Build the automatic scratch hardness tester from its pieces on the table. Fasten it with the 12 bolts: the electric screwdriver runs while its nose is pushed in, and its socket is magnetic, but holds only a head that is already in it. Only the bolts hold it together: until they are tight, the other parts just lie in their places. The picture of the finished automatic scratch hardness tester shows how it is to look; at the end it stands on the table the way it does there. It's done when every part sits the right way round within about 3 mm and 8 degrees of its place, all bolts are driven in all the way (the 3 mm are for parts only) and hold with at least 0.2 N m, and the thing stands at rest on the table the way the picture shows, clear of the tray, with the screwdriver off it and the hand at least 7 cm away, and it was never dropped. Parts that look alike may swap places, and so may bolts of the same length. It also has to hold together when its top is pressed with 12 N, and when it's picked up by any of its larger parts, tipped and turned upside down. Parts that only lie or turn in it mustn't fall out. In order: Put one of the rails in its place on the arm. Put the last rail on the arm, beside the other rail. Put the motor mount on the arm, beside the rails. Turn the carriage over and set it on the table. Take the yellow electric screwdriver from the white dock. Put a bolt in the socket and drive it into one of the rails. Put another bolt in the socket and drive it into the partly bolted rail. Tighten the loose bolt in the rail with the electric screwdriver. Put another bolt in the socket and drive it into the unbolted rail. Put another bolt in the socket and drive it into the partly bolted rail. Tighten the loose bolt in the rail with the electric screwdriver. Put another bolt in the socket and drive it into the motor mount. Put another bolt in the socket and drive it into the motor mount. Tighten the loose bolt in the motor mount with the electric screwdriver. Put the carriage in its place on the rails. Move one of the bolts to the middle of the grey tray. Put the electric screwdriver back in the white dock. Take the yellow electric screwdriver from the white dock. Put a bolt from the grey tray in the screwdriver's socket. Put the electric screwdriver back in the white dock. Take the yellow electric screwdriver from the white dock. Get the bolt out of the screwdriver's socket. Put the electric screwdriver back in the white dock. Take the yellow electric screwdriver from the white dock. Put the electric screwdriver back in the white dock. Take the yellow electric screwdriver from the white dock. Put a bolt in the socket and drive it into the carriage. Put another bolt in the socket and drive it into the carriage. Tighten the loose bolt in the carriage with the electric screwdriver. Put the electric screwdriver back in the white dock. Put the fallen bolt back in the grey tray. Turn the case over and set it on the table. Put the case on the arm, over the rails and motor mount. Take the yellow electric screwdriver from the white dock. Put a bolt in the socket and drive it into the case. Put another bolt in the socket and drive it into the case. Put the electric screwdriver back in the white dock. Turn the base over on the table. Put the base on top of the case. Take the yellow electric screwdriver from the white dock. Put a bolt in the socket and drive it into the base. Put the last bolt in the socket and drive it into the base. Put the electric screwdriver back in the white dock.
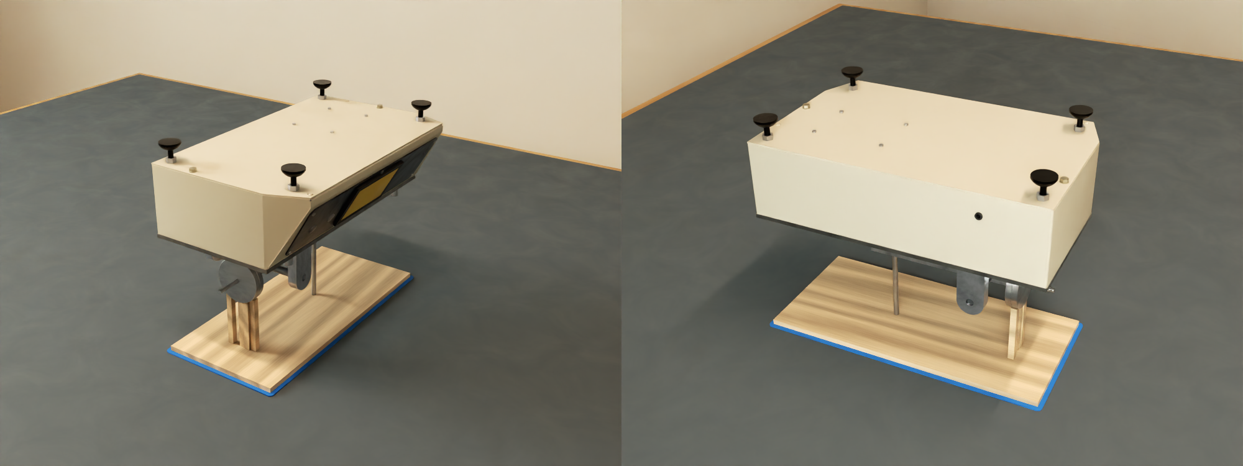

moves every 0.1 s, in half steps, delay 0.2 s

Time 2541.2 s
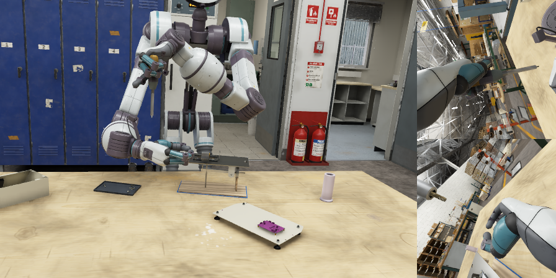C514 R488581549594502534534514407002t524542633i527575635m508554593e406588666 L464519539549541423582509557000t584382598i531450598m508454575e543552645

hold
hold
hold
hold
hold
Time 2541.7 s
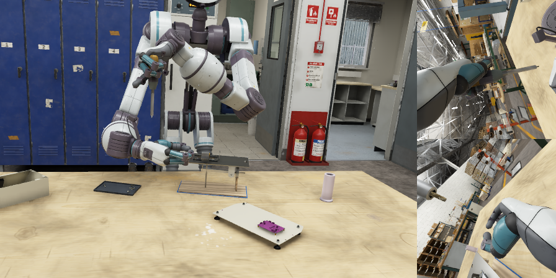C514 R488581549594502534534514407002t524542633i527575635m508554593e406588666 L464519539549541423582509557000t584382598i531450598m508454575e543552645

hold
hold
hold
hold
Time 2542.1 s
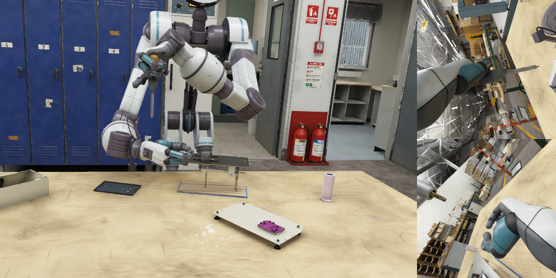C514 R488581549594502534534514407002t524542633i527575635m508554593e406588666 L464519539549541423582509557000t584382598i531450598m508454575e543552645

hold
hold
hold
hold
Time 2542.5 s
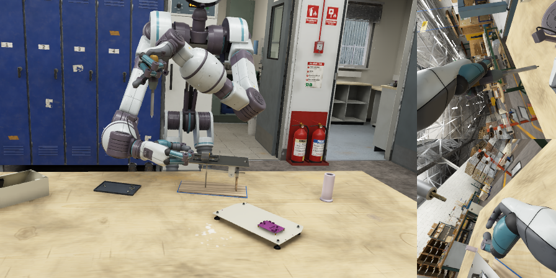C514 R488581549594502534534514407002t524542633i527575635m508554593e406588666 L464519539549541423582509557000t584382598i531450598m508454575e543552645

hold
hold
hold
hold
hold
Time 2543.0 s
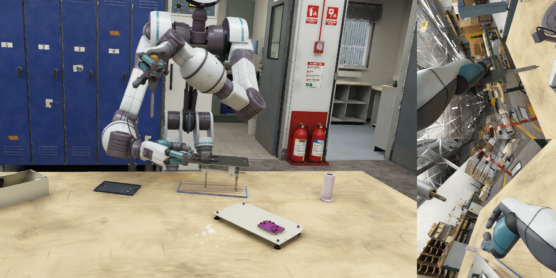C514 R488581549594502534534514407002t524542633i527575635m508554593e406588666 L464519539549541423582509557000t584382598i531450598m508454575e543552645

hold
hold
hold
hold
hold
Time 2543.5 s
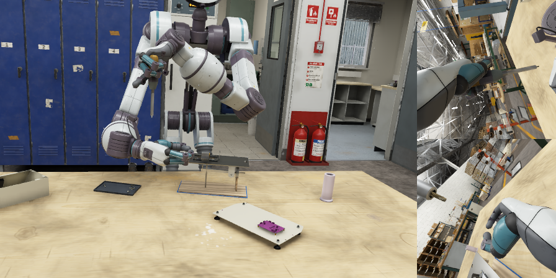C514 R488581549594502534534514407002t524542633i527575635m508554593e406588666 L464519539549541423582509557000t584382598i531450598m508454575e543552645

hold
hold
hold
hold
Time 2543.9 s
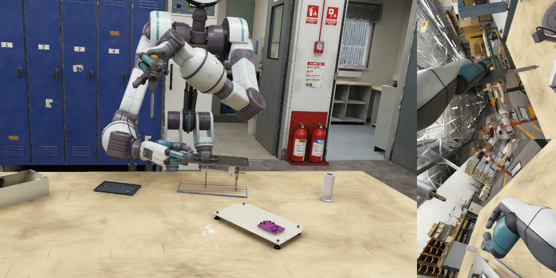C514 R488581549594502534534514407002t524542633i527575635m508554593e406588666 L464519539549541423582509557000t584382598i531450598m508454575e543552645

hold
hold
hold
hold
